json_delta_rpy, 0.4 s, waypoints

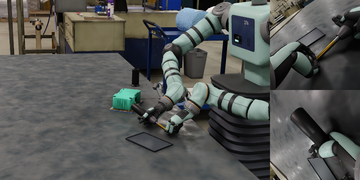R 550 79 41, 85 53 8, 18 -16 -97, 0, tips 14 56 92, 19 39 103, 4 32 102. L 449 157 -5, 16 -22 -96, -87 -50 -3, 0, tips 14 -34 88, 16 -46 90, 5 -37 57. Base. Camera 944 1466 566, -25 -93 -27, -97 25 3

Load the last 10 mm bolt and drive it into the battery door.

{"right": {"position": {"x": -0.6, "y": 0.9, "z": 0.4}, "rotation": {"roll": 0.8, "pitch": 0.4, "yaw": -0.2}, "thumb": {"thumb_x": -1.9, "thumb_y": -10.4, "thumb_z": 6.6}, "index": {"index_x": -0.3, "index_y": -1.1, "index_z": -0.3}, "middle": {"middle_x": 1.0, "middle_y": 4.7, "middle_z": 2.5}}, "left": {"position": {"x": 0.7, "y": -1.7, "z": 1.3}, "rotation": {"roll": -0.2, "pitch": 0.1, "yaw": -0.1}, "grip": 0.04, "thumb": {"thumb_x": 0.0, "thumb_y": 4.6, "thumb_z": 1.6}, "index": {"index_x": -1.3, "index_y": -6.2, "index_z": 0.8}, "middle": {"middle_x": 0.0, "middle_y": 0.0, "middle_z": 0.1}}, "base": {"forward": 0.0, "left": 0.8, "turn_left": 0.0}}
